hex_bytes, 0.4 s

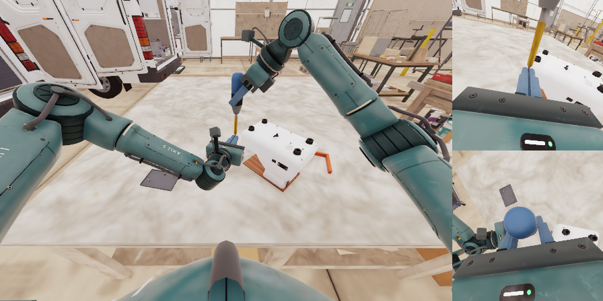R 30 176 454, -56 79 24, 39 0 92, 36. L 30 318 444, 34 13 93, 94 0 -34, 2. Base. Head 0 40. Camera 540, 0 64 77, 100 0 0

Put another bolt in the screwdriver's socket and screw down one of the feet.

80D80A8006357FDA3CC2E800800800800800800FFF800800800800800
